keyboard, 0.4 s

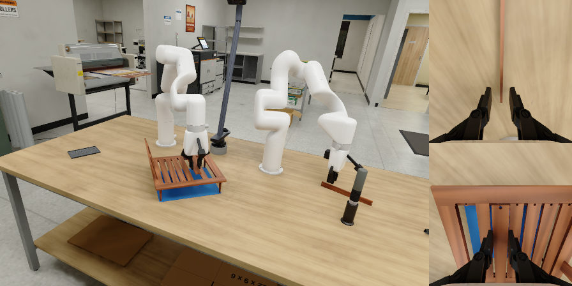R -54 518 1011, 2 100 -5, -95 0 -31, 24. L 581 580 1060, 0 100 0, -67 0 -74, 30. Camera 646, 2 38 92, 100 -5 0

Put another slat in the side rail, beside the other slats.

R> f8 w2 x5 L> f11 w1
